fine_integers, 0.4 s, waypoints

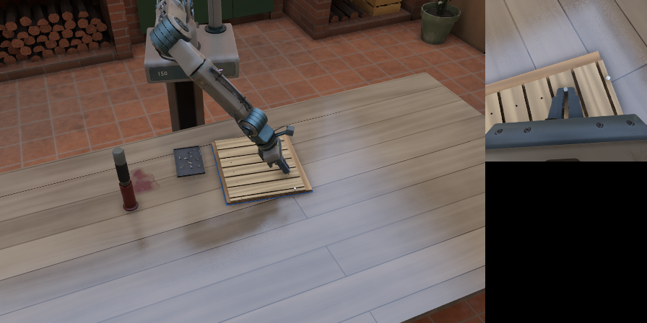R 581 329 40, 6 49 -87, 99 -13 0, 6. Base. Camera 1711 56 1097, -74 8 -66, 12 99 0
58067,32862,3957,-20609,-18172,-5446,620,0,0,0

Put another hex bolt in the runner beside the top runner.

58099,32775,3596,-20608,-18176,-5452,345,2,0,2
